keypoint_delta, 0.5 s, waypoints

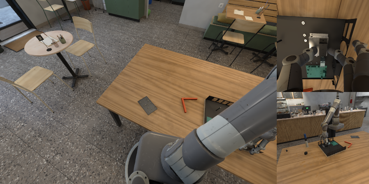R 680 718 153, -1 100 -2, -37 -2 -93, 30, tips 0 -28 176, 30 95 176, 0 25 178, -30 94 176. Base. Head 12 56. Camera 793, 0 83 56, 100 0 0

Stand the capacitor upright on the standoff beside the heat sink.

R501409498502500506500500497t500500500i500528482m500500500r500528482 B500500499
